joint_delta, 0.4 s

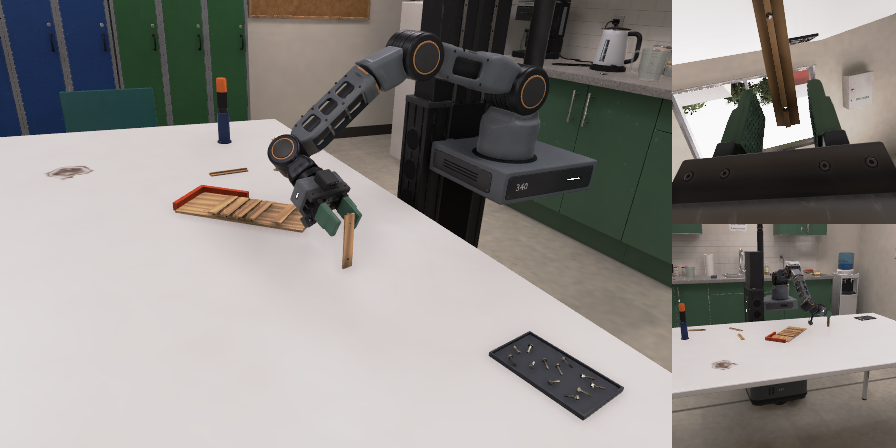R joints 89 69 62 61 84 48, 230 -540 89, 87 24 -43, -26 96 0, 42. Torso joints 480. Base. Camera 991 -933 469, -82 41 -41, 43 90 3

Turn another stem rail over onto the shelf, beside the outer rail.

R477429558415405540500 B500500500
